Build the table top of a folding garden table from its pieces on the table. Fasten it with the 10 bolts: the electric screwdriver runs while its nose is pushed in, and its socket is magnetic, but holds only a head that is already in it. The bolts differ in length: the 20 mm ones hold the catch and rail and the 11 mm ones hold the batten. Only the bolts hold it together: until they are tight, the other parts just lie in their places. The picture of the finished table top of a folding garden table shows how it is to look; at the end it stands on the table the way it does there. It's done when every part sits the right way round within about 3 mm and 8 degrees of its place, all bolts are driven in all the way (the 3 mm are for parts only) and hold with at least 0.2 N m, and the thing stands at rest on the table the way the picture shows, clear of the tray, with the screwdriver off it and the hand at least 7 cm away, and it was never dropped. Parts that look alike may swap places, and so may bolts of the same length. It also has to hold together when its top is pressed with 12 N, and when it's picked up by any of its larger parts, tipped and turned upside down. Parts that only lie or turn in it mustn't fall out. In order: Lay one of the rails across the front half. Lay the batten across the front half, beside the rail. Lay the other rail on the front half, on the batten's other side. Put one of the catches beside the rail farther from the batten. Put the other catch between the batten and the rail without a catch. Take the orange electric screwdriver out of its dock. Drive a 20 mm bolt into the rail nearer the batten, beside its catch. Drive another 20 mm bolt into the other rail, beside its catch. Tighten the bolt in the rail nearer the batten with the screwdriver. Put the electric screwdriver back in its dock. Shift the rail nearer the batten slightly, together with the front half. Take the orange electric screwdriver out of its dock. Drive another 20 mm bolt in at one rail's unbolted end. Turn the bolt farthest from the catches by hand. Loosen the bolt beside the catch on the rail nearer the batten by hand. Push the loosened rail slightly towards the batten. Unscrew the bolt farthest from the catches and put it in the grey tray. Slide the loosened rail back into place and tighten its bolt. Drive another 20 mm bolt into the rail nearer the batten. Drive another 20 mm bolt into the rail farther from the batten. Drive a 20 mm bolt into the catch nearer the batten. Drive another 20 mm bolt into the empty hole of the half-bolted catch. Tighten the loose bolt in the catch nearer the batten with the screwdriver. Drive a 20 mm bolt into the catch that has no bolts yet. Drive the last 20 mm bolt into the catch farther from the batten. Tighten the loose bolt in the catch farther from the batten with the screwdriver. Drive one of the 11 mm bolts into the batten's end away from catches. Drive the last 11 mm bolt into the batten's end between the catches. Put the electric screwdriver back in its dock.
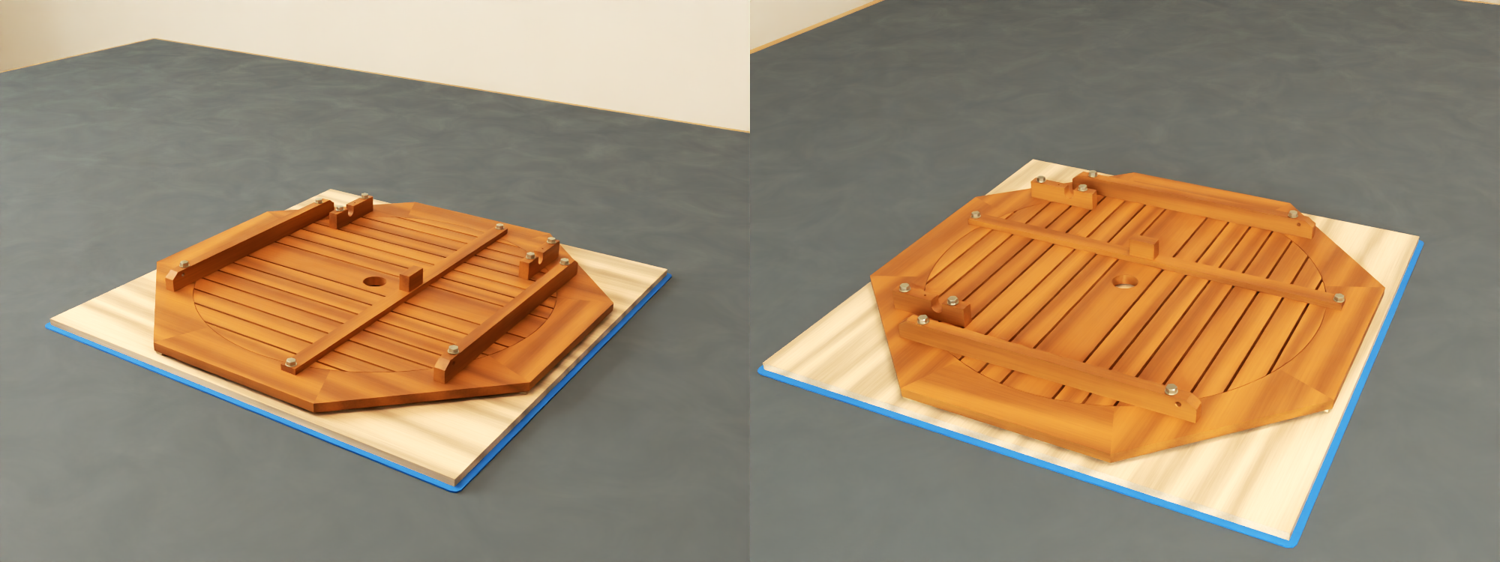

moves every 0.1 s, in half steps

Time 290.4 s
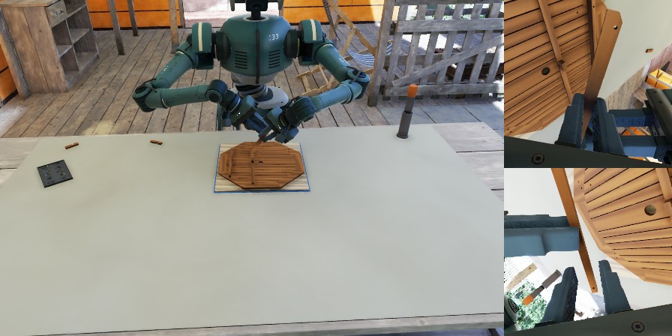C535 R510667551573568502434571526026e403645579 L508668539444568547435429526012e589632571

R512512501
R508508500
R504504500
hold
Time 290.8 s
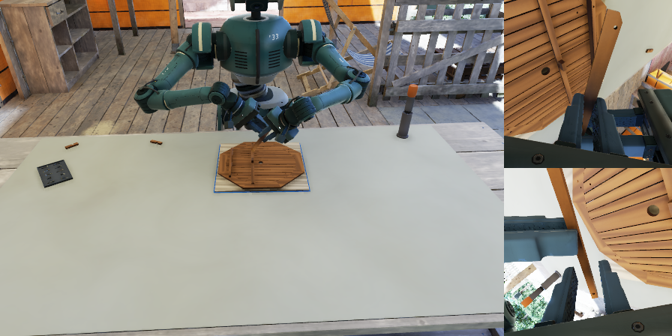C535 R512668551573568502434571526026e404647578 L508668539444568547435429526012e589632571

hold
R500500500500500500474
hold
hold
hold
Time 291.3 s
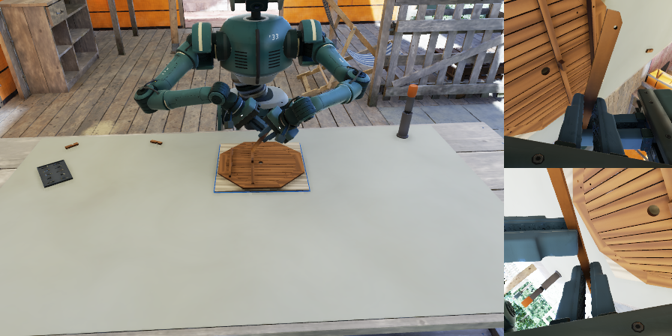C535 R512668551573568502434571526007e404647578 L508668539444568547435429526012e589632571

hold
hold
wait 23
L500500500500502500516
hold
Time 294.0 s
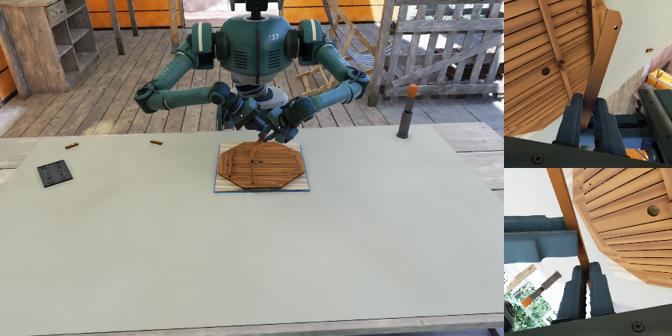C535 R512668551573568502434571526006e404647578 L508668539444569547435429527018e589632571

hold
hold
L502498498
L508492494
